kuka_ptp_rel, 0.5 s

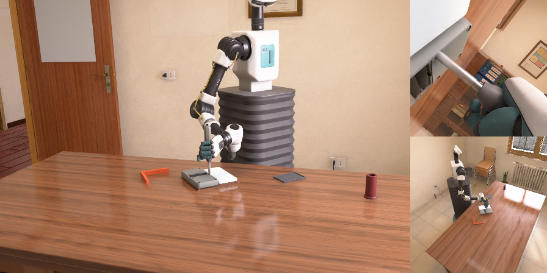R joints -18 24 92 -59 -76 13, 251 -546 128, -43 -90 -13, 90 -41 -15, 0, tips 35 64 103, 20 37 68, 5 37 68, -9 33 64, -22 31 61. Torso joints 405. Base. Camera 1779 -1394 653, -83 49 -25, 52 85 -4

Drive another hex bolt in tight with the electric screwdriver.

PTP_REL {A1 -2.42, A2 3.29, A3 8.28, A4 2.65, A5 -3.08, A6 -4.97}
